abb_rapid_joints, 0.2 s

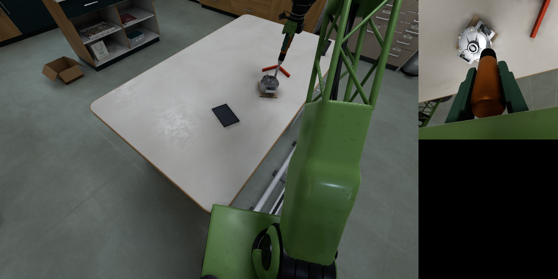R joints 2 43 77 0 61 -59, 988 -26 240, 1 1 -100, 84 -54 0, 32. Torso joints 574. Base. Head 10 55. Camera 11 207 724, 57 10 -82, 17 -98 0
MoveAbsJ [1.6,42.9,76.7,0.1,60.5,-59.1], vmax, fine, tool0;
g_MoveTo 31.8;
Set_torso [574.1];
Set_base [0.0,0.0,0.0];
Set_head [10.0,54.9];

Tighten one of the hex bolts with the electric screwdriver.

MoveAbsJ [1.6,42.9,76.6,0.2,60.8,-59.3], vmax, fine, tool0;
g_MoveTo 0.3;
Set_base [0.2,-0.1,0.0];
